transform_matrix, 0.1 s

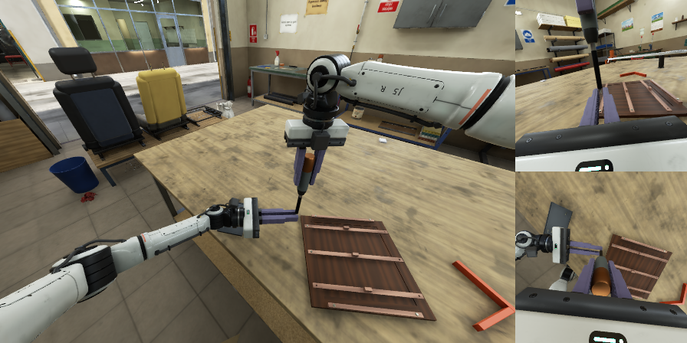R 532 -39 1019, 0 0 -100, 25 -97 0, 30. L 528 -31 861, 25 -97 -3, -97 -25 0, 10. Base. Camera 155 17 1335, 77 15 -62, 20 -98 0
right matrix: 0.969 0.248 0.002 0.532 0.248 -0.969 0.004 -0.039 0.003 -0.004 -1.000 1.019; gripper: 0.030
left matrix: 0.009 -0.968 0.250 0.528 -0.031 -0.250 -0.968 -0.031 0.999 0.001 -0.032 0.861; gripper: 0.010
base: 0.000 0.000 0.000

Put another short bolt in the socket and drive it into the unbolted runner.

right matrix: 0.969 0.248 0.002 0.532 0.248 -0.969 0.004 -0.039 0.003 -0.004 -1.000 1.020; gripper: 0.000
left matrix: 0.008 -0.968 0.250 0.525 -0.030 -0.250 -0.968 -0.020 1.000 0.000 -0.031 0.859; gripper: 0.016
